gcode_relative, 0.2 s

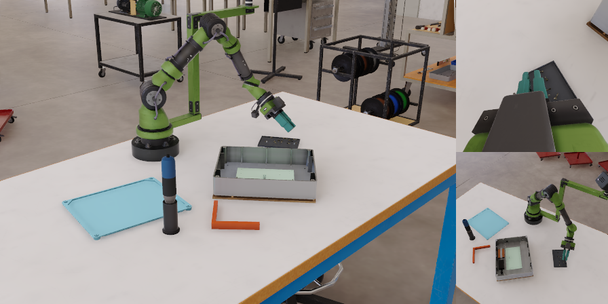R 270 425 59, 74 20 -65, 27 -96 0, 11. Camera 1523 -1155 803, -65 65 -39, 71 71 0

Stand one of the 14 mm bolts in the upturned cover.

G91 G1 X0.0 Y0.0 Z0.0 A0.1 B0.0 C-0.2 S11.0
